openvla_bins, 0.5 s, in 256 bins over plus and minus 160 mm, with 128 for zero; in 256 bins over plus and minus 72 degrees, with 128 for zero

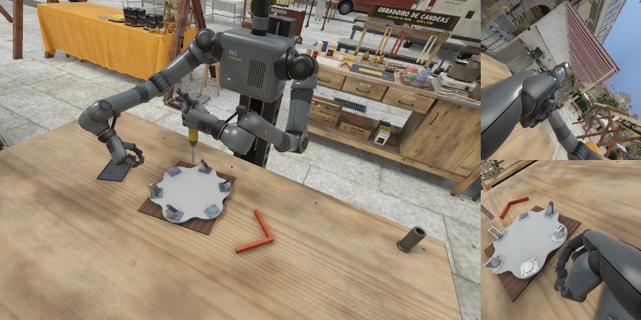R -382 -1 908, 62 32 72, 15 84 -51, 0, tips 18 40 107, 24 53 109, 6 44 68, -13 41 61. L -169 -193 750, -43 -71 56, 86 -12 50, 0, tips 70 -93 79, 24 -37 69, 6 -36 68, -12 -33 64. Camera 690, 11 -77 -63

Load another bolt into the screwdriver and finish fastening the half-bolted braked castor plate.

176 121 129 138 180 123 0 128 128 128 128 128 128 128 128 128 128 128 128 97 84 152 127 138 137 0 128 128 128 128 128 128 128 128 128 128 128 128
